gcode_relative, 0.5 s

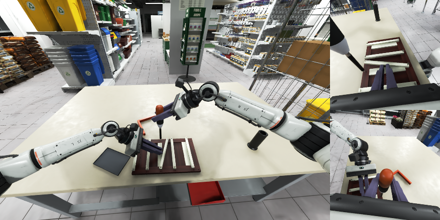R 553 7 189, 27 73 -63, 94 -34 1, 35. L 470 2 29, -2 -75 -66, -100 2 0, 8. Base. Head -4 38. Camera 155 -6 535, 79 -5 -61, -7 -100 0

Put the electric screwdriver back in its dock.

T1 G91 G1 X0.3 Y1.2 Z4.6 A0.0 B0.0 C0.0 S0.1
T2 G91 G1 X0.0 Y0.0 Z0.0 A0.0 B0.0 C0.0 S9.1
